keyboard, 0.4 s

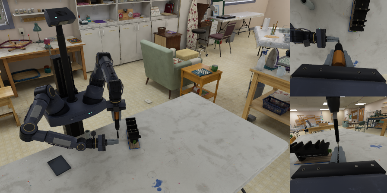R -175 953 1073, 98 6 19, 19 1 -98, 2. L -165 768 1073, 0 100 0, 98 0 19, 28. Base. Camera 1081, 1 50 87, 100 -1 0

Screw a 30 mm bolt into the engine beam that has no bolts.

R> x1 L> a1 f3 s1 q6 x28
